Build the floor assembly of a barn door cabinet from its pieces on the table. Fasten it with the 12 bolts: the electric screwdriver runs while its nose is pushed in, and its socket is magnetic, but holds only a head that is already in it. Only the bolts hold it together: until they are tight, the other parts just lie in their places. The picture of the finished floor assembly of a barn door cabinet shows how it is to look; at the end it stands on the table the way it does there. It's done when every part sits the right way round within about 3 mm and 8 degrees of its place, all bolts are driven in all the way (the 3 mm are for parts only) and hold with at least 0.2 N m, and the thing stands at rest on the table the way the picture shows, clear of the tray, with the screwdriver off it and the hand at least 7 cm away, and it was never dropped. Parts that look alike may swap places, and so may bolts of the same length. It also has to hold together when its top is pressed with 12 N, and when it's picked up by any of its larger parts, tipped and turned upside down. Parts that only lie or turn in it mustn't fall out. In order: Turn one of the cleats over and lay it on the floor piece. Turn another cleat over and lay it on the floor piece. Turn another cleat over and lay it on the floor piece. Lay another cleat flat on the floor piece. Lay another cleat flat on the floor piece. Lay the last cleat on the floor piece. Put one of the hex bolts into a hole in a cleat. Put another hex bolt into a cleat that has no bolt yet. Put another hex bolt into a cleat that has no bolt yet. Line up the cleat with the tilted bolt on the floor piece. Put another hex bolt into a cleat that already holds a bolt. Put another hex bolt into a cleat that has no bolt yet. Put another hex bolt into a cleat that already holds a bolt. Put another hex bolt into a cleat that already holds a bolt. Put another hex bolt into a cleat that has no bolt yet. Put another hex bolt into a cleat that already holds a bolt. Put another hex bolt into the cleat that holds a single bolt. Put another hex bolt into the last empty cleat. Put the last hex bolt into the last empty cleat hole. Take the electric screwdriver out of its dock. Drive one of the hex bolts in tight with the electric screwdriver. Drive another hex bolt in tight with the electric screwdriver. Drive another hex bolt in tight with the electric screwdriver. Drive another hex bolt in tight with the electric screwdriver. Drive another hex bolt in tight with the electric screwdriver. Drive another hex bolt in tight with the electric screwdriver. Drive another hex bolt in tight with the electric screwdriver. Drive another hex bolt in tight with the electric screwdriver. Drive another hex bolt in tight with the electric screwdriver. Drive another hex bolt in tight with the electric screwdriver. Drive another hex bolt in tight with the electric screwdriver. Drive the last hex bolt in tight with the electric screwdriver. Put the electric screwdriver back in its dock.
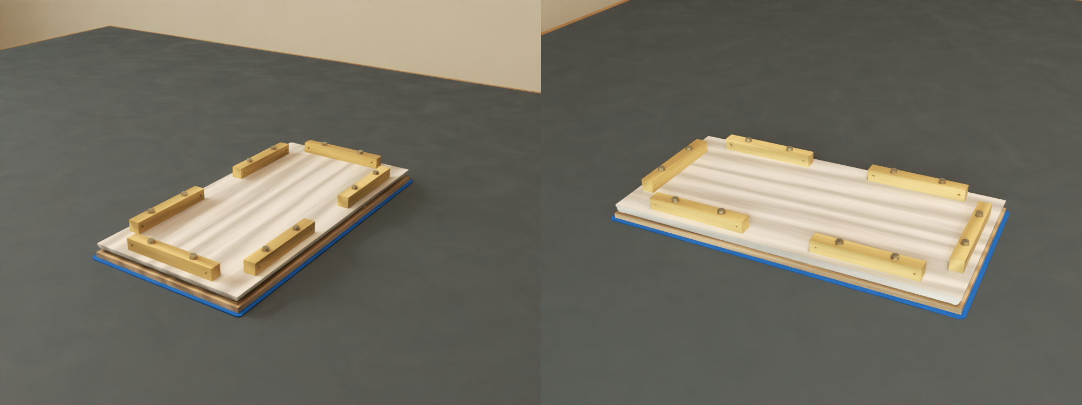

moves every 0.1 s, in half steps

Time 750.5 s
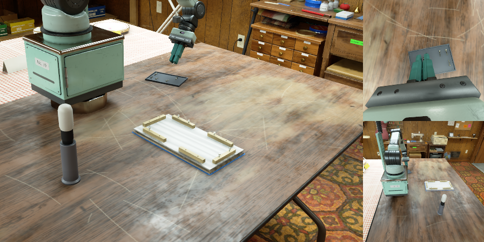C528 R502641652467578447410492544006e476536651

R517458440536512499500
R522468426536512499500
R527478417536514497500
R529492411536514497500
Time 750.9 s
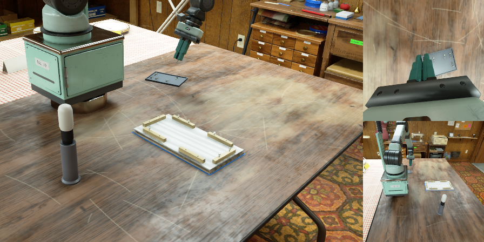C528 R506634637465589472414481548006e481519631

R531500408536514495500
R532506402536514495500
R531508400535514493500
R531512400533512491500
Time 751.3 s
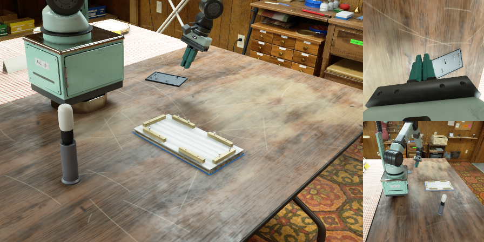C528 R513635618466594499418472550006e487513607

R533510398531512490500e517498380
R533508400529512490500
R533508400526512489500
R533506398524514487500
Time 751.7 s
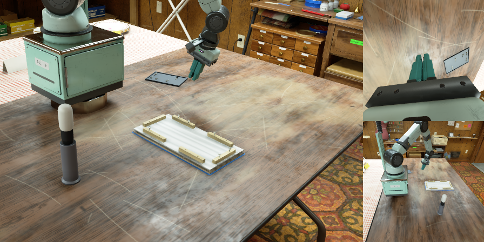C528 R520637596474594521420467551006e490514582

R531504400522512486500
R529508400519512482500
R529512398517512480500
R530512396515514481500
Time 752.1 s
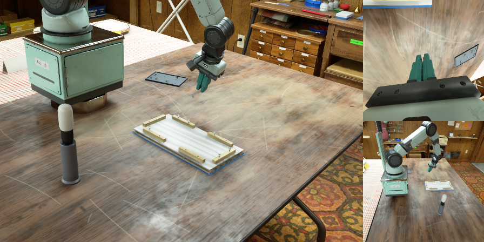C528 R526638575488593536421469553006e487517559

R532510394512514479500e474528411
R532508392509514476500
R531510386507514472500
R527512387504516471500
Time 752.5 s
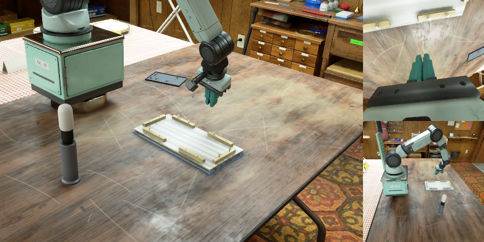C528 R532640555504590543422476558006e481523540

R526516393502516469500
R527520401498516468500
R528526405496514470500
R525530418497512476500
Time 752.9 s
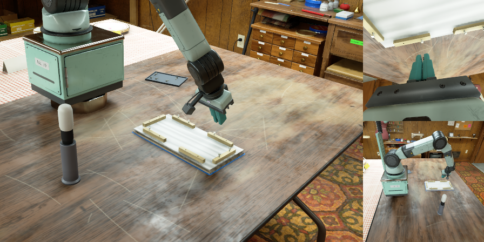C528 R539645531531586541426495567006e471532524

R518532435497508484500
R511532463498504492500
R504528487
R500518498
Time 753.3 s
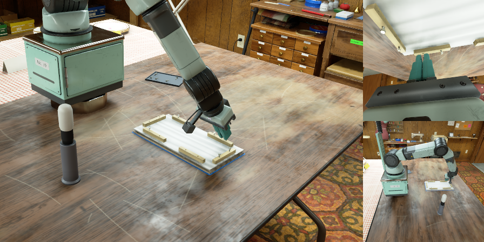C528 R541651522538584539428500569006e469540518

R500506500
hold
hold
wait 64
R498502498
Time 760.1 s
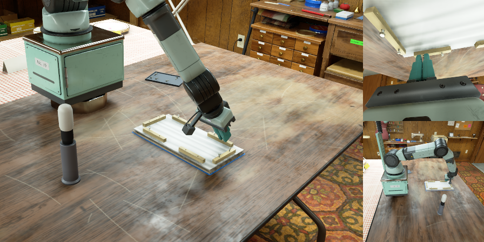C528 R541652522538584539428500570006e469541518

R497504496e502500502
R498506498
hold
hold
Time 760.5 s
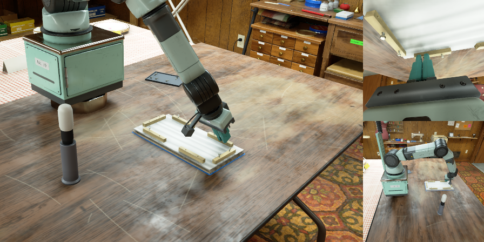C528 R541653522538584539428500570006e469541518

R500502500
hold
R500502500
R500502500
R502504500
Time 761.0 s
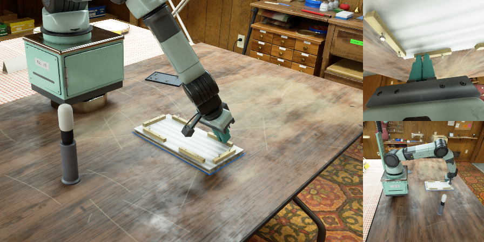C528 R541653522538584539428500570006e469542518

R502506500
R500508500
R500510500
R500508498500500500515
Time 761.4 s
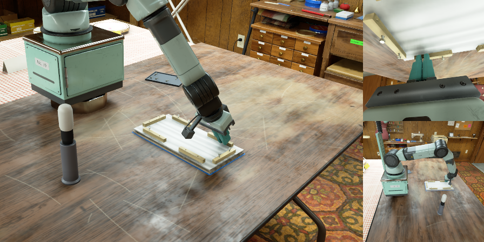C528 R541654522538584539428500569006e470543518

R500504498500500500508
hold
R500500500
hold
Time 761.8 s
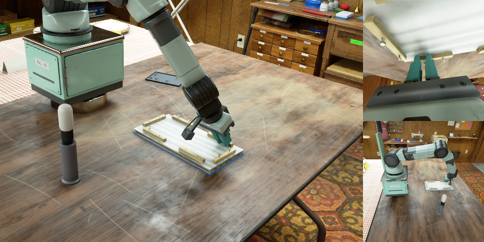C528 R541655522538584539428500569014e470544518

hold
hold
hold
hold
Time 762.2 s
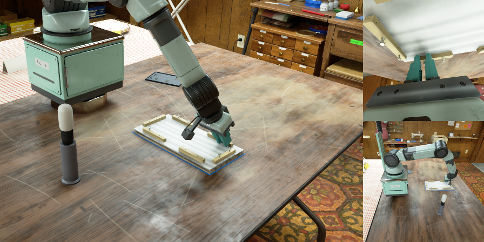C528 R541655522538584539428500569014e470544518

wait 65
R500488500
R500468502
R500446510496500503500
R496434523493496507500
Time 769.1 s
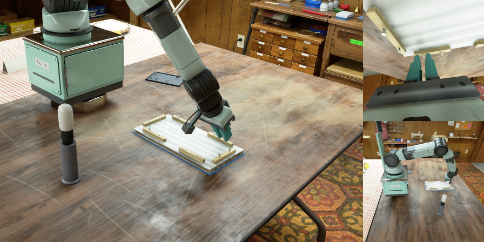C528 R541649522538584538428501570014e469538519

R490436545489494516500
R483446567486492523500
R477462590483490526500
R475478599481488526500
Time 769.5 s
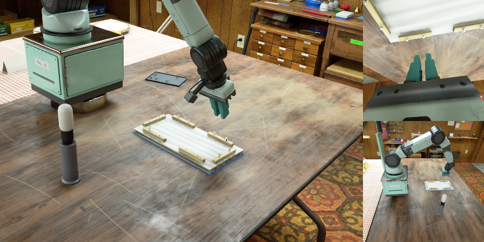C528 R538638532526591533425498566014e475521535

R474486605479488527500
R473490603478490525500e546456628
R474492607478488523500
R475494603478488523503
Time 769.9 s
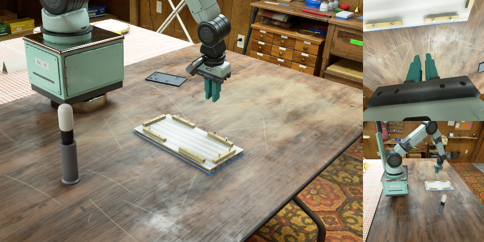C528 R532635557506598518420494560014e483512560

R475496603478490521500
R478496606478490521500
R476498607477490519495
R476496605477490517500
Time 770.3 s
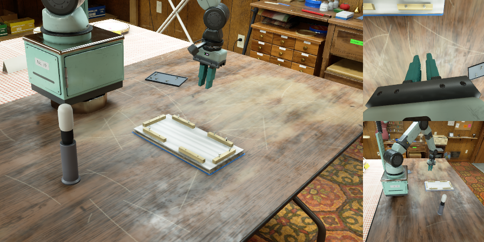C528 R527635579491600502417491556017e487509586

R473496603477490517500
R473494601477490517500e489512618
R474494605476490515500
R479494602476490513500
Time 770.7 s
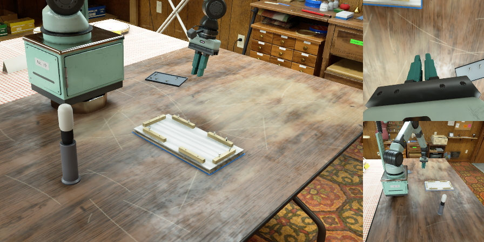C528 R522633600480597484415491551012e485511611

R480498604476490513500
R478500606476488513500
R478502604476488511500
R477502602475490509500e473548593
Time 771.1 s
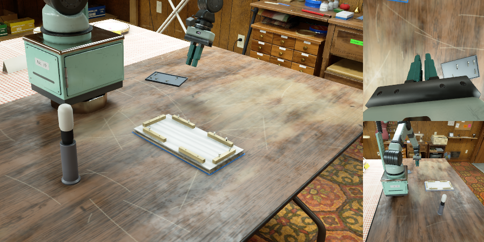C528 R518633619475591468412492546012e481518631

R478504604473490509500
R478504606473490507500
R478512604473488507500
R479522598473488507500
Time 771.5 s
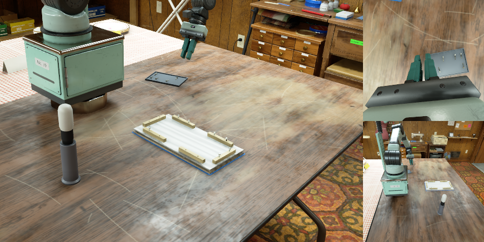C528 R513634641473582449409495541012e475531648

R480540585471488506500
R482554573472490503500
R486566552476492505500
R488570533484494503500
